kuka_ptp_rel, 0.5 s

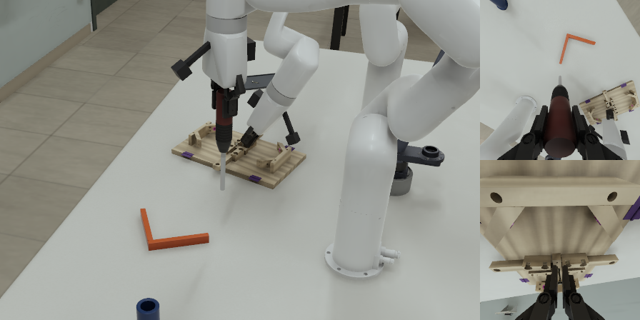R joints -9 15 62 140 -70 39 -54, 370 -15 70, 46 -6 -88, 28 96 8, 6. L joints -2 -36 0 131 1 85 42, 353 334 335, -1 -1 -100, 69 -72 0, 34. Camera 65 1464 896, 19 -84 -51, -97 -24 4

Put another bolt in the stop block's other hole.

R: PTP_REL {A1 1.82, A2 2.16, A3 -1.75, A4 -0.12, A5 -3.13, A6 0.76, A7 2.68}
R: GRIP(5.2)
L: GRIP(0.0)
